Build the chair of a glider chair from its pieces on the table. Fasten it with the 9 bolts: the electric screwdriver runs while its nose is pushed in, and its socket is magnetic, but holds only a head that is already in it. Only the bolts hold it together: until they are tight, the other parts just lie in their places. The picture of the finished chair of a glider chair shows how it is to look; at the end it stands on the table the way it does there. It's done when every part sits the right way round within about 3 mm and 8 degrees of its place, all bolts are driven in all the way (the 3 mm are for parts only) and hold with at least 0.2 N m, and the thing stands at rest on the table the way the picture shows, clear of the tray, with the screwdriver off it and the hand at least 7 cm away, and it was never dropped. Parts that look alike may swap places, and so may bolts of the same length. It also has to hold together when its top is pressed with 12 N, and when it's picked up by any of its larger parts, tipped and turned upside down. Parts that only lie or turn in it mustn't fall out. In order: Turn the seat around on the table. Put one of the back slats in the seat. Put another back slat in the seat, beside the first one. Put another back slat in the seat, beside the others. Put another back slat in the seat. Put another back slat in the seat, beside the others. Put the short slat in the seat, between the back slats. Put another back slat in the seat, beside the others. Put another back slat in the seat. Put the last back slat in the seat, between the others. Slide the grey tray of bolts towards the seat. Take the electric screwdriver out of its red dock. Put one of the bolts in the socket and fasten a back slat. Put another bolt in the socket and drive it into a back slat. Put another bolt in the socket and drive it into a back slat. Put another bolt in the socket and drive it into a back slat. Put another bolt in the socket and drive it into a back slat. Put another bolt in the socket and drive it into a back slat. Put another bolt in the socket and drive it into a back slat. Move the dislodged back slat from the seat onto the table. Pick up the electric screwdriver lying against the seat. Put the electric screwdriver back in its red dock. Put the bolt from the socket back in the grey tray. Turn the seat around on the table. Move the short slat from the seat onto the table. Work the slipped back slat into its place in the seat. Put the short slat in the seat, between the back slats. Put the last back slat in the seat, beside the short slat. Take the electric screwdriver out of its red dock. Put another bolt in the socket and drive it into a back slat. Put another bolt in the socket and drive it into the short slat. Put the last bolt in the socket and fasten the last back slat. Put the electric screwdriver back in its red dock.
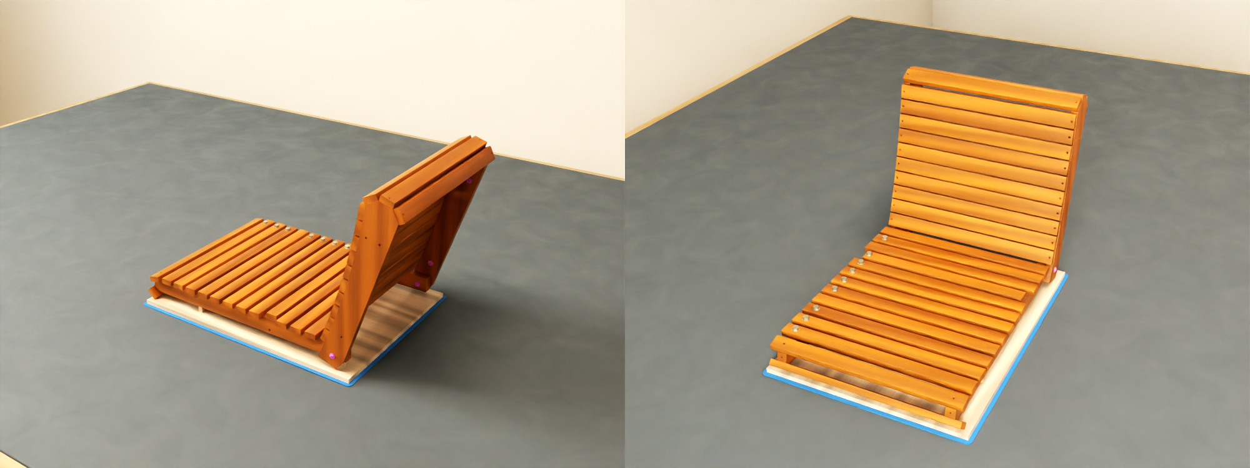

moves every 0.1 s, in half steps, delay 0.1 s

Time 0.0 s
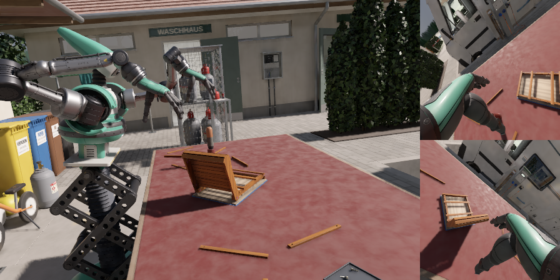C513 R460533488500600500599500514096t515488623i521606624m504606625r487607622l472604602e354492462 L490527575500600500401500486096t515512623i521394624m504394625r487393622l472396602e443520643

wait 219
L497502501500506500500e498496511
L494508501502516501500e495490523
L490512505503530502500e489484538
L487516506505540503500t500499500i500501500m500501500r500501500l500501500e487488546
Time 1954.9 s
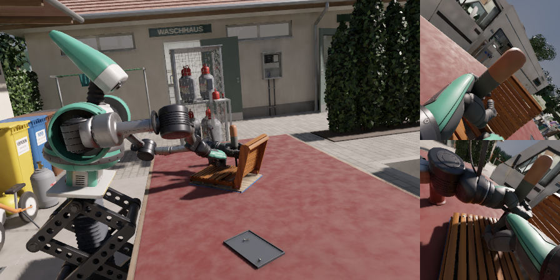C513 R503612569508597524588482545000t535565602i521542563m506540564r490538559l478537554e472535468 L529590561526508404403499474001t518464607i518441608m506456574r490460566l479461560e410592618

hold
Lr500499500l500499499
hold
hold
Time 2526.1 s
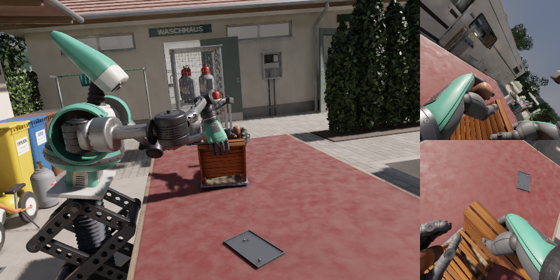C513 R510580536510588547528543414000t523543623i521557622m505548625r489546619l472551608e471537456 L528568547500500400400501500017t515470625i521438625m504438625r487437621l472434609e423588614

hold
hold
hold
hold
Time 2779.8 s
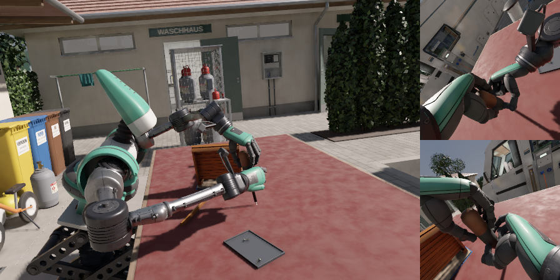C513 R529593490492540591598485515017t517525606i517569607m506545562r490543556l478542551e436580400 L527581487515599505416510554029t515477624i521433625m504433626r487433621l473433609e466550576

Lt501486497i500506498m500504498r500505500
Lt502473492i500512496m500507497
Lt503466487i499517494m500510496
Lt503468488
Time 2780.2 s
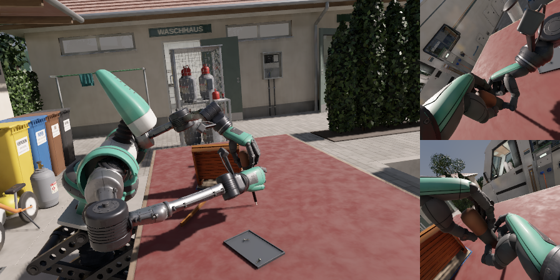C513 R529593490492540591598485515017t517526606i517569608m506545562r490543556l478542551e436580400 L527581487515599505416510554026t515475624i521434625m504433626r487439621l473437609e466550576

Ri501493498 Lt503468488i499519494m501512496r500502500l500502500
hold
Lm501513495
hold
hold
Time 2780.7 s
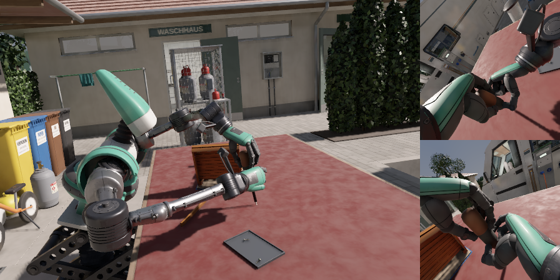C513 R529593490492540591598485515017t517526606i517570608m506545562r490543556l478542551e436580400 L527581487515599505416510554025t515474624i522434626m504433626r487441621l473439609e466550576

Rt502507498
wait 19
Li498519493
hold
hold
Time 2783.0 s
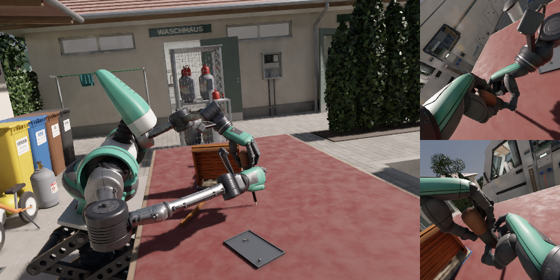C513 R529593490492540591598485515017t517526606i517570608m506545562r490543556l478542551e436580400 L527581487515599505416510554025t515474624i521434625m503433626r487441621l473439609e466550576

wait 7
Ri501493497
Lt502469488
hold
hold
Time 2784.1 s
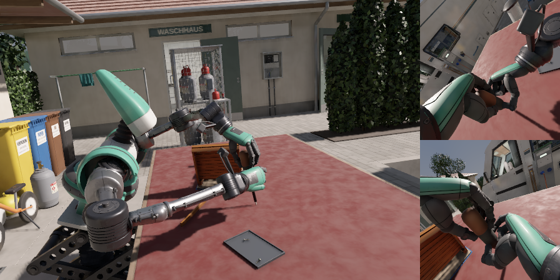C513 R529593490492540591598485515017t517526606i517570608m506545562r490543556l478542551e436580400 L527581487515599505416510554025t515474624i520434625m503433626r487441621l473439609e466550576

hold
hold
hold
hold
hold
hold
hold
hold
hold
hold
hold
hold
hold
hold
hold
hold
Rt502507498
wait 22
R498500499 L499500502
R497500501 L496500502e498492503
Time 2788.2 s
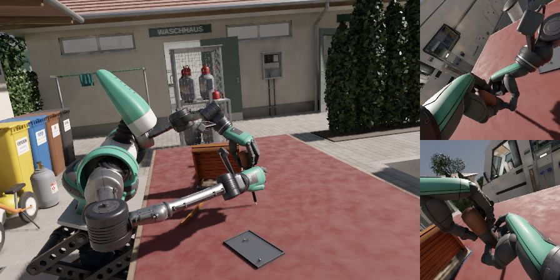C513 R529593490492540591598485515017t517526606i517570608m506545562r490542556l478542551e436580400 L527581487515599505416510554025t515474624i520434625m503433626r487441621l473439609e466550576

R493500503 L495500504
R493500503 L492500505
R492500502 L492500505
R492500502 L493500503
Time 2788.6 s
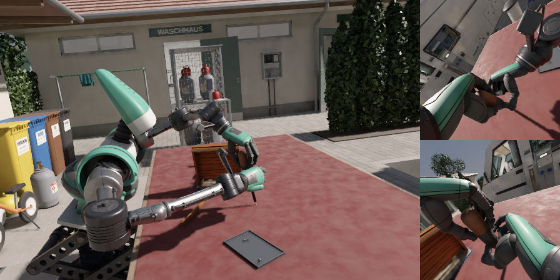C513 R528593491492540591598485515017t517526606i517570608m506545562r490543556l478542551e436580399 L526581488515599505416510554025t515474624i520434625m503433626r487441621l473439609e466549577

R491500503 L493498503t502469488
R491500503 L493498503
R492500505 L493498503t502468488
R492500505 L492498505
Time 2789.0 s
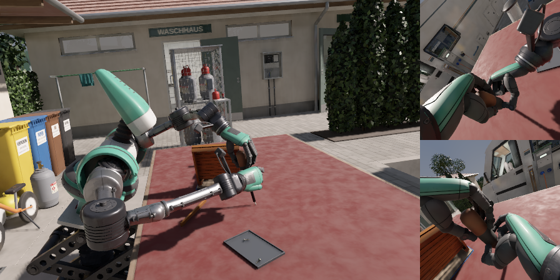C513 R527593491492540591598484515017t517526606i517570608m506545562r490543556l478542551e435579399 L524581488515599505416510554025t515474624i520435625m503434625r487441621l473439609e466549578

R490498505 L491496503
R487494506 L488492504
R487488506 L487486506
R488484504 L490484505
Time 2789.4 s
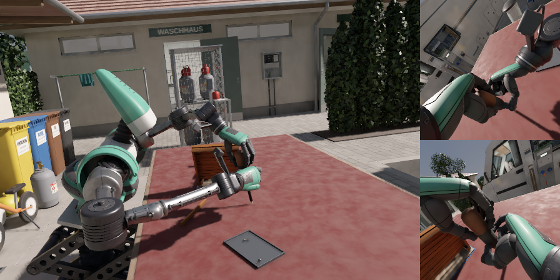C513 R525592492492540591598485515017t518526606i517570607m506545562r490543556l478542551e434578399 L523580489515599505416510554025t514474624i520435625m503433626r487441621l473439609e466548579

R491484503 L491484503
R493486503 L492486502
R496488502 L493488503
R496492502
